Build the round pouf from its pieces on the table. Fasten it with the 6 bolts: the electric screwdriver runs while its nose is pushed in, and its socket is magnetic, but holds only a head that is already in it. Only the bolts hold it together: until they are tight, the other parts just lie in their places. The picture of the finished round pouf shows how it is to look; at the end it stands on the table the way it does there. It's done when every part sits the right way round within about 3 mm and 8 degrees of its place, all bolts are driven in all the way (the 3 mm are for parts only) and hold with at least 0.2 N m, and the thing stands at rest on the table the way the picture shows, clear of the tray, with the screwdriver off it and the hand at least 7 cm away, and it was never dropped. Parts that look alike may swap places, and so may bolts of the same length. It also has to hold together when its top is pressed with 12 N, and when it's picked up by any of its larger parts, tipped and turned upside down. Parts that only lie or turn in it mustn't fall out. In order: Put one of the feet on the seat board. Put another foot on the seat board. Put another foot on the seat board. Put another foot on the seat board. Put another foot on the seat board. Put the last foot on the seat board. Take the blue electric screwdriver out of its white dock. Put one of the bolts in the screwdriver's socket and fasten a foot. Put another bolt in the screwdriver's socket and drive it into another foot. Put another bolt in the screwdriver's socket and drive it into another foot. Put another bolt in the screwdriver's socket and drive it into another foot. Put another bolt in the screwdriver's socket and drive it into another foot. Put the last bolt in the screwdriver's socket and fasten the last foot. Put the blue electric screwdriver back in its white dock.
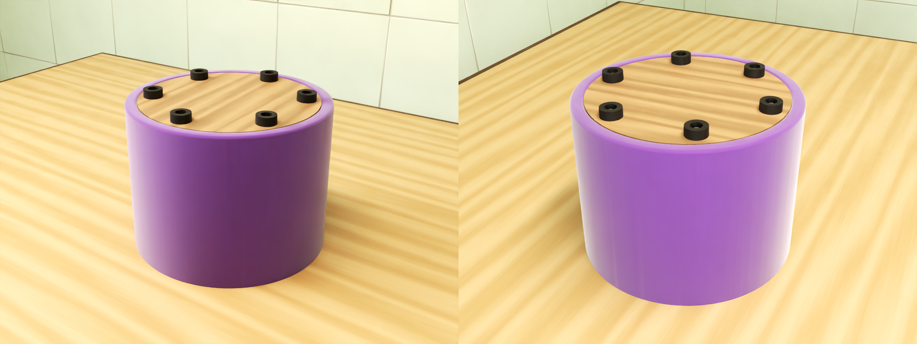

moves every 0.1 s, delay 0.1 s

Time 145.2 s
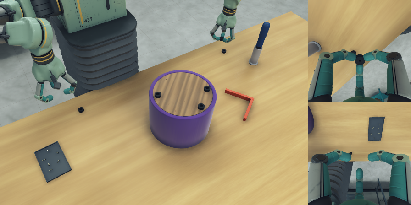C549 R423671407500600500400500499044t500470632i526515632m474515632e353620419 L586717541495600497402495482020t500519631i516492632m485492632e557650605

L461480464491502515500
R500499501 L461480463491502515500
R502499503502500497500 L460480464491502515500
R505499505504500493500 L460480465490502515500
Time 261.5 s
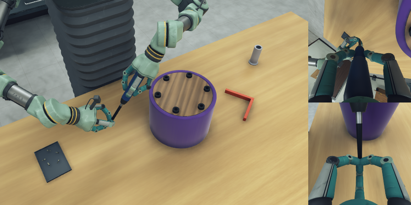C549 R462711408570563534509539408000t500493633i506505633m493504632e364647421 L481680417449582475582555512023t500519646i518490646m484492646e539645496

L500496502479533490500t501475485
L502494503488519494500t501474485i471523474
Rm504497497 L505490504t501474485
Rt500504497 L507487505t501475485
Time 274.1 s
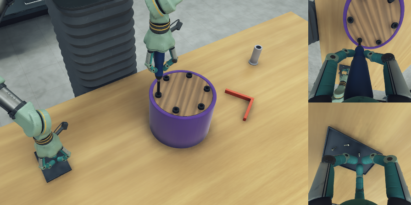C549 R410736381500600500551500414012t500486632i512507632m488507632e364635416 L506658426500600501597500476023t500519645i518490646m484492646e541602487

Lt501475486
Lt501475486
L500499502t501475486i471522475
Lt501475486
Lt501475486
Lt501475486i472522476
Lt501475486
Lt501475486i471522475
Lt501475486
Lt501475486
Lt501475486
L499498502t501475486
L498498502t501475486
L498498501t501475486
L499498499t501475486
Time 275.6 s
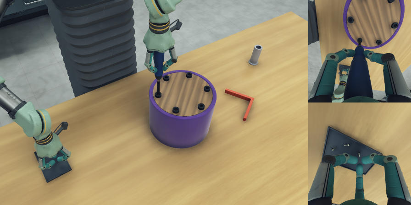C549 R410736381500600500551500414012t500486632i512507632m488507632e364635416 L505658426500600501597500476023t500519645i518490646m484492646e541602487

L501498498t501475486i472522476
L503498498t501475486
L504498501t501475486m517510490
L504498503t501475485
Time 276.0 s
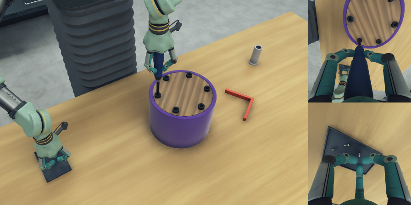C549 R410736381500600500551500414012t500486632i512507632m488507632e364635416 L505658425500600502597500476023t500519645i518490646m484492646e540601486

L502498506t501475485
L499498506t501475486
L497498505t501475486i471522476
L497498502t501475486e497505497
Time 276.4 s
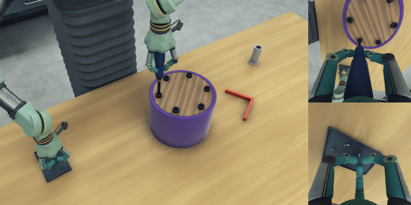C549 R410736381500600500551500414012t500486632i512507632m488507632e364635416 L506658426500600501597500476023t500519645i518490646m484492646e541602487

L498498500t501475486
L500498499t501475486
L502499499t501475486
Lt501475486
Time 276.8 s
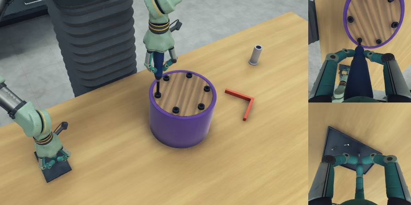C549 R410736381500600500551500414012t500486632i512507632m488507632e365635416 L505658426500600501597500476023t500519645i518490646m484492646e541603486

L502499502t501475485
L501499504t501475485
L500499505t501475485
L499498505t501475486
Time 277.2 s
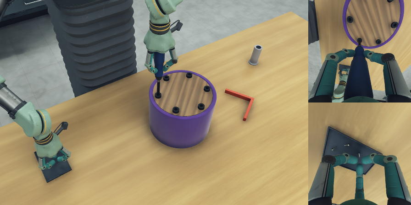C549 R410736381500600500551500414012t500486632i512507632m488507632e365635416 L506658425500600501597500476023t500519645i518490646m484491646e541603486

L498498503t501476486
L498498501t501475486i471522475
L498498500t501475486
L499498500t501475486
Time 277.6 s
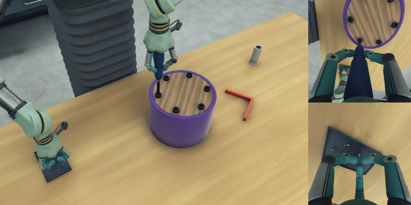C549 R410736381500600500551500414012t500486632i512507632m488507632e365635416 L505658426500600501597500476023t500519645i518490646m484492646e541603486

L501498501t501475486i471522476
Lt501475486
L502497502t501475486i472522476
L501498503t501475486
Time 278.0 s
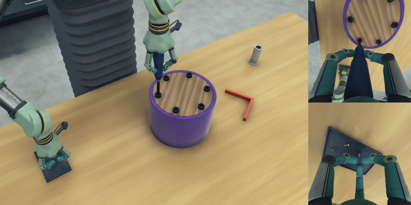C549 R410736381500600500551500414012t500486632i512507632m488507632e365635416 L505658426501600502597500476023t500519645i518490646m484492646e540603486

Lt501475485
L500498502t501475486
L500498501t501475486i471522476
Lt501475486
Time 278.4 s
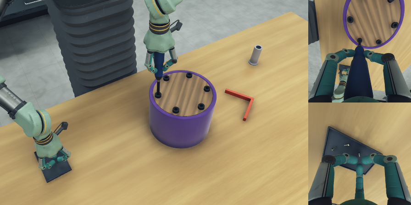C549 R410736381500600500551500414012t500486632i512507632m488507632e365635416 L506658426500600501597500476023t500519645i518490646m485491646e541603486

Lt501475485m517511489
Lt501475485
Lt501475486
Lt501475486
Lt501475486
Lt501475486
Lt501475486
Lt501475486
Lt501475486
Lt501475486
L500499502t501475486
L500502502t501475486
L500505502t501475486
L500508502t501476486
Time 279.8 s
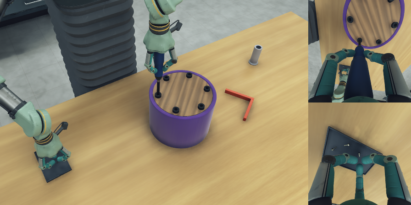C549 R410736381500600500551500414012t500486632i512507632m488507632e365635416 L505658425500600501597500476023t500519645i518490646m485492646e541603486

L500509502t501476486
L501511501t501476486
L501512501t501476486
L501515502t501476486
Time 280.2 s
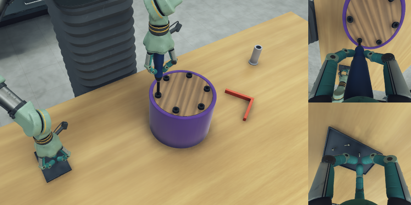C549 R410736381500600500551500414012t500486632i512507632m488507632e365635416 L505659425500600501597500476022t500519645i518490645m485492645e541604486

L501517502t500477487i471516480m525514481
L501518502
L501519501
L501520502
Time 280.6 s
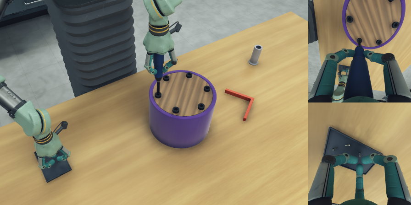C549 R410736382500600500551500414012t500486632i512507632m488507632e365635416 L505660425501600501597499476022t500519645i518489645m485492645e540604486

hold
Lt500477488
L501520502
hold
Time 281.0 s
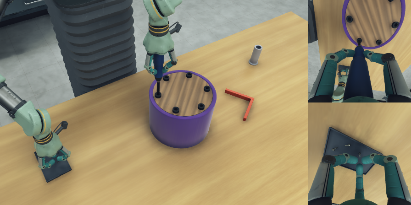C549 R410736382500600500551500414012t500486632i512507632m488507632e366635416 L505660425501600501597499476022t500519645i519489645m485491645e540604486

hold
L501520503
hold
L501520503
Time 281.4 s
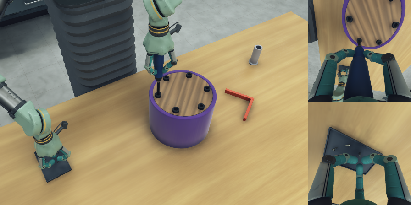C549 R410736382500600500551500414012t500486632i512507632m488507632e366635416 L505660425501600501597499476022t500519645i519489645m486491645e540604486

hold
hold
L501521503
hold
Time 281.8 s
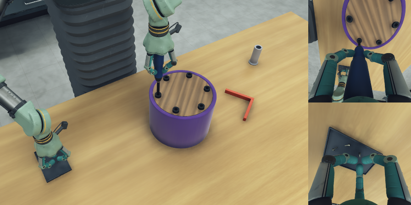C549 R410736382500600500551500414012t500486632i512507632m488507632e366635416 L505660425501600501597499476022t500519645i519489645m486491645e540604486

L501520503
hold
hold
L501520502
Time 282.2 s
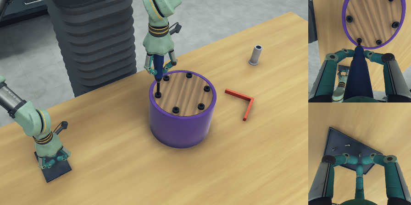C549 R410736382500600500551500414012t500486632i512507632m488507632e366635416 L505660425501600501597499476022t500519645i519489645m486491645e540604486

hold
L501520503
L501520503
hold
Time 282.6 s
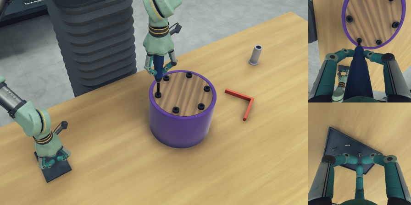C549 R410736382500600500551500414012t500486632i512507632m488507632e366635416 L505661425501600501597499476022t500519645i519489645m486491645e540604486

L501521503
hold
L501520503
L500520502500501501500i472518481
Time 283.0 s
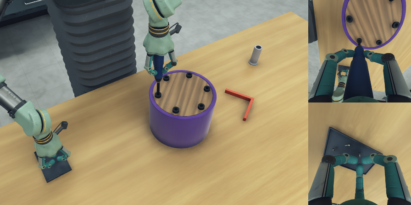C549 R410736382500600500551500414012t500486632i512507632m488507632e366635416 L505661425501600501597499476022t500519645i517488645m485493645e540604486

hold
hold
hold
L501521502
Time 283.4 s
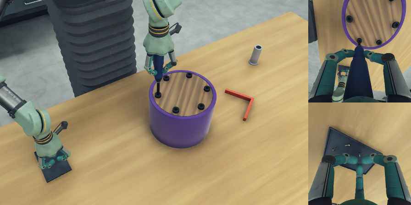C549 R410736382500600500551500414012t500486632i512507632m488507632e366635416 L505661425501600501597499476022t500519645i518489645m485492644e540604486

hold
hold
hold
hold
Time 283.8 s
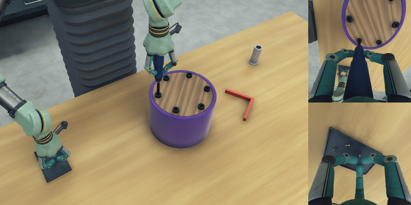C549 R410736382500600500551500414012t500486632i512507632m488507632e366635416 L505661425501600501597499476022t500519645i518489645m485492644e540604486

hold
hold
Lt500479489i474516483m522513484
Lt500490496i487508494m511506494
